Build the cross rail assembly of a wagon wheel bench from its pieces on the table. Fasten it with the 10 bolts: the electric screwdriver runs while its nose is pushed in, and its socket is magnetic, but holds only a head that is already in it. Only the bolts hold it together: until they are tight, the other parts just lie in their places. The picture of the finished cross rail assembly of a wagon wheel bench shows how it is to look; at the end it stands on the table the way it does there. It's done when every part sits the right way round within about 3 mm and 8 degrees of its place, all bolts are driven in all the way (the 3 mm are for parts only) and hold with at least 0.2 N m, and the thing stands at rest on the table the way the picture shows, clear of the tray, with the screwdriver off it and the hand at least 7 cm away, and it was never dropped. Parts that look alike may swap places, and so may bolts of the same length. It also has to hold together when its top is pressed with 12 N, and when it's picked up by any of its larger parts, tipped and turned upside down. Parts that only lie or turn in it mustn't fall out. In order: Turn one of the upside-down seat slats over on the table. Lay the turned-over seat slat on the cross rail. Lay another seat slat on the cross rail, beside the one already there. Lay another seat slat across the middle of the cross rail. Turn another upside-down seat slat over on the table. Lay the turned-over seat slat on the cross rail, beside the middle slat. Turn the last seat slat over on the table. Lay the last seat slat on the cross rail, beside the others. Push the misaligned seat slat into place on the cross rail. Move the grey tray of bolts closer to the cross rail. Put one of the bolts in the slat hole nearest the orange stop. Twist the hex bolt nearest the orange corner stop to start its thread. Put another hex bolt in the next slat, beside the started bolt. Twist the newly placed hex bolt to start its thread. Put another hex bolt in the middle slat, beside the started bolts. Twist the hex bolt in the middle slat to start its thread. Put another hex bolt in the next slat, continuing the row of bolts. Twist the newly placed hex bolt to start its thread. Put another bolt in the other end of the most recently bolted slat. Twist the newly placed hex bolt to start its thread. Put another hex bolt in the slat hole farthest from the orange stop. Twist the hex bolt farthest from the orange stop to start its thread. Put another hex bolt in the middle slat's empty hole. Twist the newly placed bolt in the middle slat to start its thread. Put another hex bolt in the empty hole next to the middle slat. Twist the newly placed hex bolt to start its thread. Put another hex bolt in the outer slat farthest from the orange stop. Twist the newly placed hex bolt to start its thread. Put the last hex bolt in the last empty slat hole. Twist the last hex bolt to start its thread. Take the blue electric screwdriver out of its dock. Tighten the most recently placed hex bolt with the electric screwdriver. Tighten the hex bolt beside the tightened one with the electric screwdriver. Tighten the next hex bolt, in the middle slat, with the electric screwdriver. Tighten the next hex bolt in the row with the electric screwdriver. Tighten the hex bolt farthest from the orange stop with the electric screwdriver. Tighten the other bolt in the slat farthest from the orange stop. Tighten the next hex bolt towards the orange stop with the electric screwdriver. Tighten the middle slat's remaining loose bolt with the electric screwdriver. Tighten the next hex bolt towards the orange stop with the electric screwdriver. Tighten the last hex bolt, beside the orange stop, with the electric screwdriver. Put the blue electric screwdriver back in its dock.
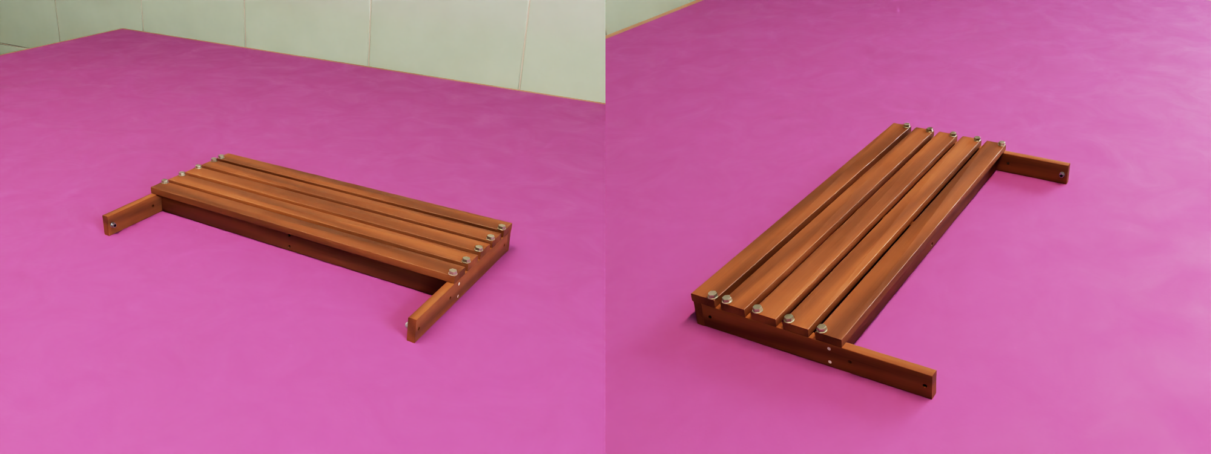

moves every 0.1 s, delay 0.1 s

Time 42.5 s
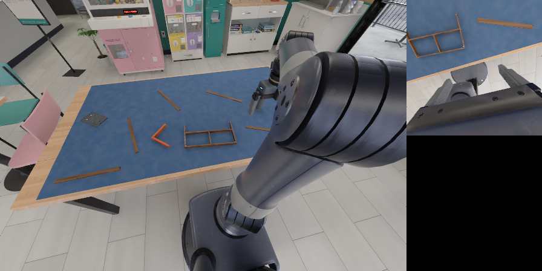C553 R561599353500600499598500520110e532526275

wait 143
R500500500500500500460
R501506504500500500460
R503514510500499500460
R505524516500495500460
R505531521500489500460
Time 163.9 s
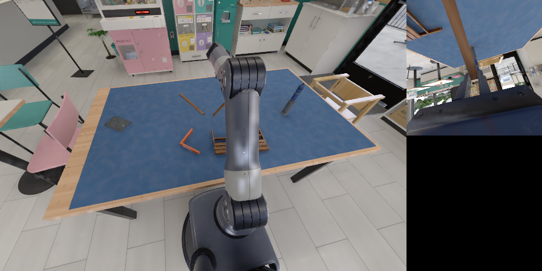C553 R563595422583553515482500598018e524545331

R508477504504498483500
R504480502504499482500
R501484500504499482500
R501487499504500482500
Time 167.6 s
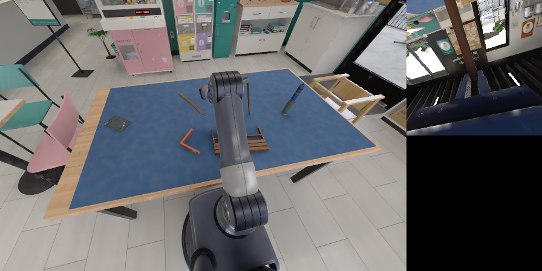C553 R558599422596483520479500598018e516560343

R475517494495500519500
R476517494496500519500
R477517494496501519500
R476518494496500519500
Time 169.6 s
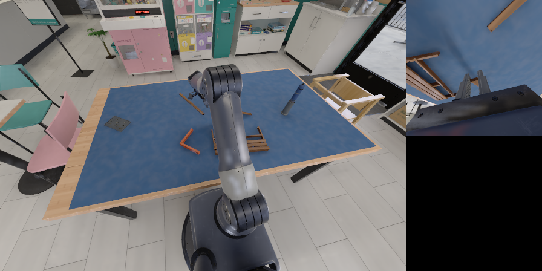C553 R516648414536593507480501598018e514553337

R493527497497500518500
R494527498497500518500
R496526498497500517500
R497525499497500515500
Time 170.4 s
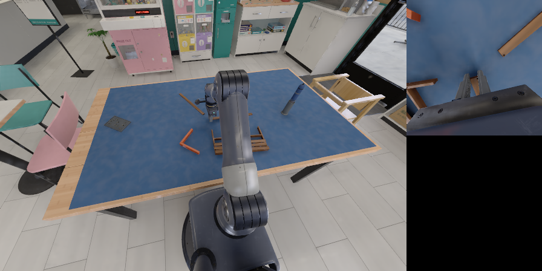C553 R513669413500600500480500598022e522560344

hold
hold
hold
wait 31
R503498500500500500504
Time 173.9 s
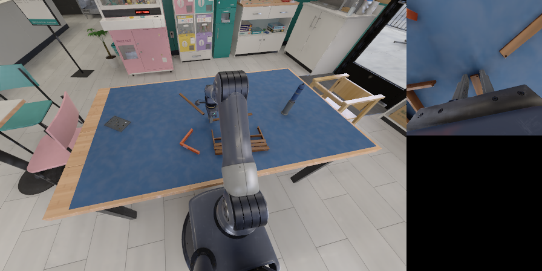C553 R513669413500600500480500598028e522561345

R512495502
R523491504
R535487507
R542484508
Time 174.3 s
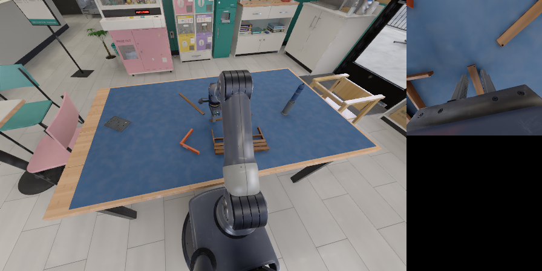C553 R522666415500600500479500598032e527560344

R547483509
R545487508
R536501507
R525514505
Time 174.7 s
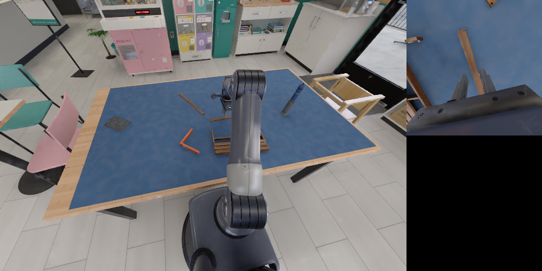C553 R540662419500600500480500598032e536561345

R512518502
R503513500
R500506499
hold
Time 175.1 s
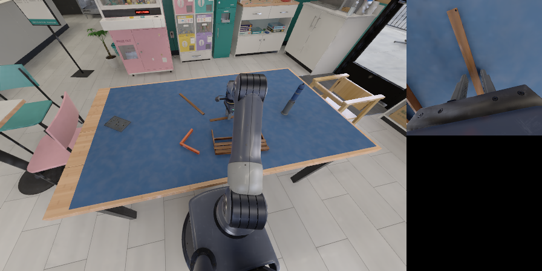C553 R543668419500600500480500598032e538564347

hold
hold
hold
R500500499
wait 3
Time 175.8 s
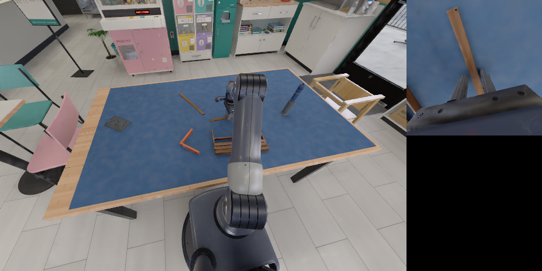C553 R543668419500600500480500598032e538564347

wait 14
R500500500
R500501500
R500502499
hold
hold
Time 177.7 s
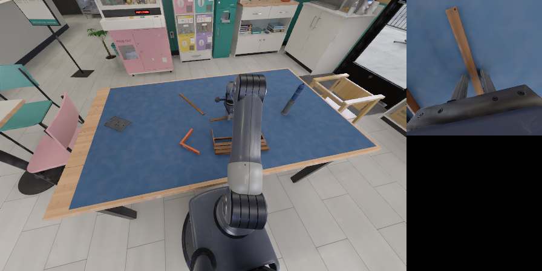C553 R543669419500600500480500598032e538565348

R500499500500500500495
hold
hold
R500499499500500500495
hold
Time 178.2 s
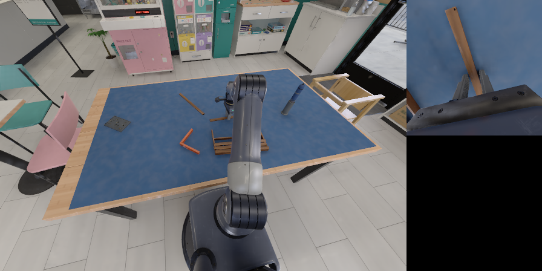C553 R543669419500600500480500598023e538565348

R501499499500500500495
hold
R500500499500500500495
hold
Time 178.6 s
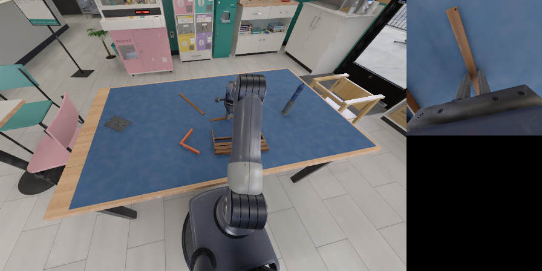C553 R543669419500600500480501598018e538565348

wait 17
R500495498
R501486496
R502476489
R504471476498501500500
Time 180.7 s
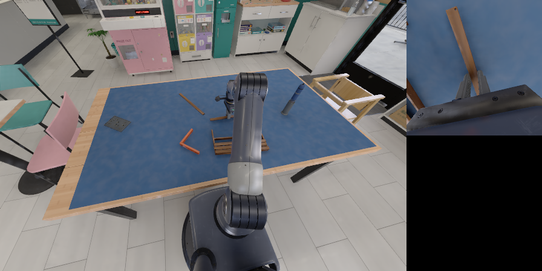C553 R543664417500600500479500598018e538561345

R506472463496502500500
R507482454494503499500
R507491449493504499500
R507496446492504499500
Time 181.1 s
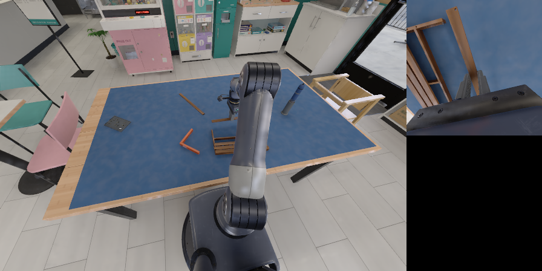C553 R546656399501600492484508598018e538548334

R507498446492504499500
R507499448492504499500
R506503453493503499500
R505512463495502499500
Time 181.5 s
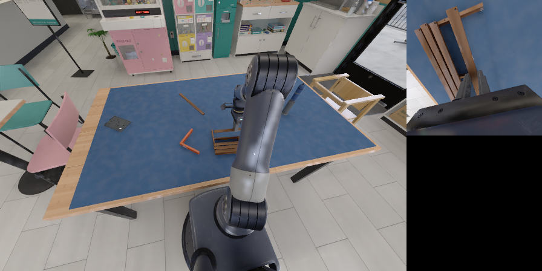C553 R549656376501598481490519598018e539541325

R503517476
R502517488
R501512496
R500506499
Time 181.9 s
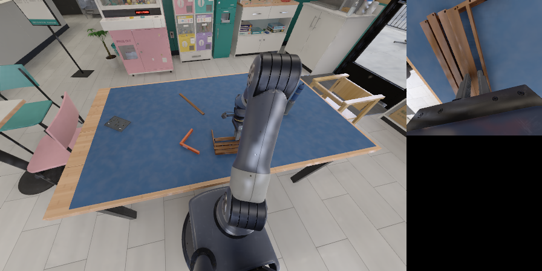C553 R549663370502598479490521597018e540542326

R500501500
hold
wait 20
R500500499500501500500
R500501499
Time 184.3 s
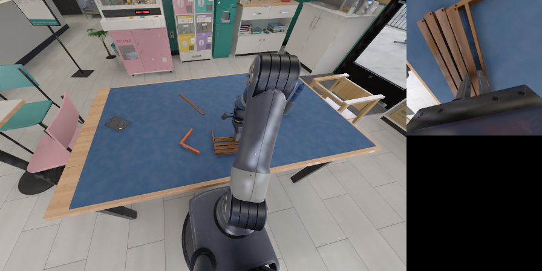C553 R549663370502598479491521597018e540542327

R501502499
hold
R500501499
hold
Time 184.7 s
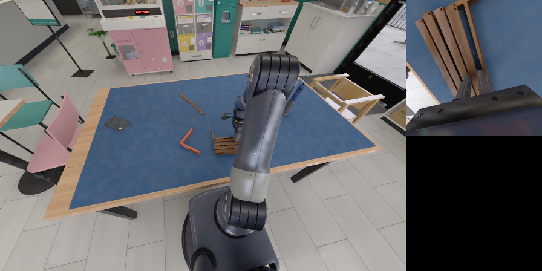C553 R550664370502598479491521597018e540542327

R500500500
hold
hold
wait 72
R500499499500500500515
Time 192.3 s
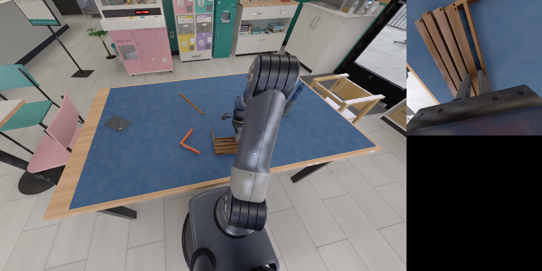C553 R549664370502598479491521597018e540542327

R500499499500500500505
hold
hold
R500497500
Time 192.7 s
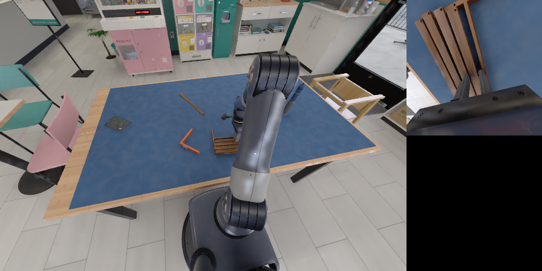C553 R549664370502598479491521597023e540542327

R498490503
R493483508500501500509
R483482519501505500500
R475485529502509499500
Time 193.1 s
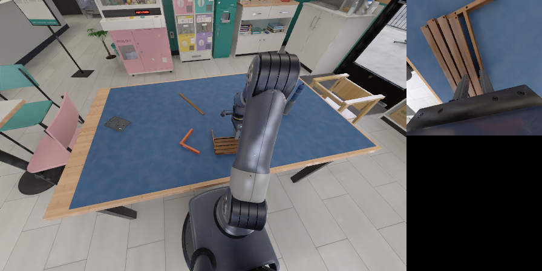C553 R546658374501598480495520598032e538541326

R471492534502513499500
R469498536503516499500
R468501537504517499500
R468501536504517499500
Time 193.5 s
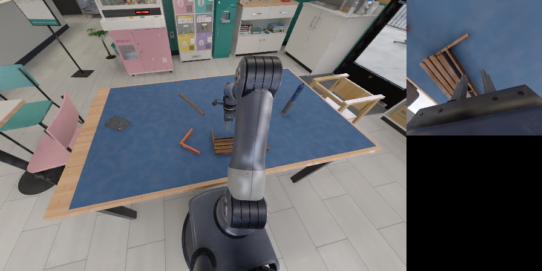C553 R532656390500599484517516597032e532546333

R468501537504517499500
R469501537504517499500
R470501537504517499500
R469501537504517499500
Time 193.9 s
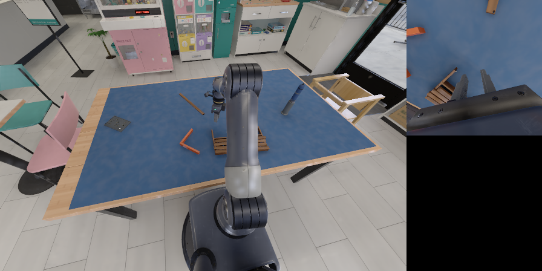C553 R519657407499599489542510590032e526555340

R469501537504516499500
R468500538504517499500
R469501537504517499500
R469502537504516499500
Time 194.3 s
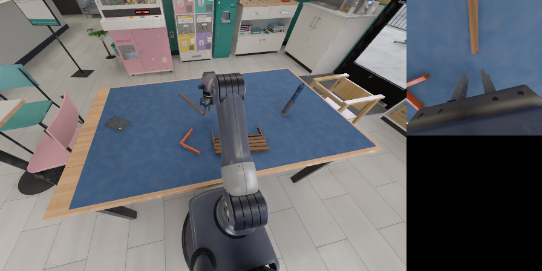C553 R505657424499600495564504577032e518567349

R471503537504515499500
R473507533503513500500
R481515523502508500500
R490521513
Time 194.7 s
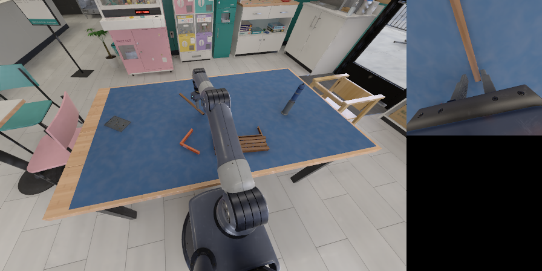C553 R493662437500600499577501563032e512588356

R496519505
R499513501
R500506500
hold
